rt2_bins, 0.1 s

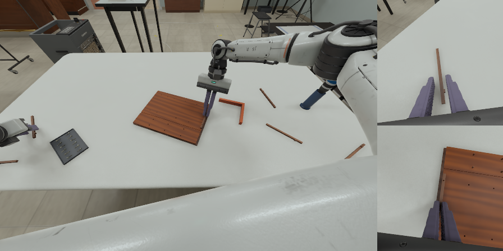R 503 -178 34, -28 19 -94, 55 84 1, 5. L 581 610 21, 64 31 -71, 44 -90 0, 26. Base. Head -12 55. Camera 140 -15 487, 56 -12 -82, -21 -98 0

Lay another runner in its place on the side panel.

0 128 128 127 128 128 128 255 128 128 128 128 128 128 255 128 128 128 128 128
